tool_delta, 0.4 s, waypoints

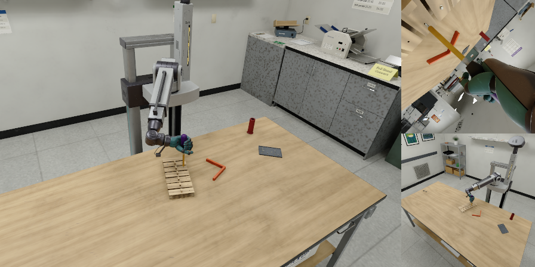R 17 879 1166, 82 10 -56, 53 20 82, 0, tips 36 65 102, 19 32 73, 5 29 74, -8 26 68, -20 28 67. Base. Camera 1815, 4 55 84, 100 -6 0

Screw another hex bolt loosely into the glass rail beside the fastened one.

R502500500500501500500t498502499i501499496m500500500r500500494l502501487 B500501500
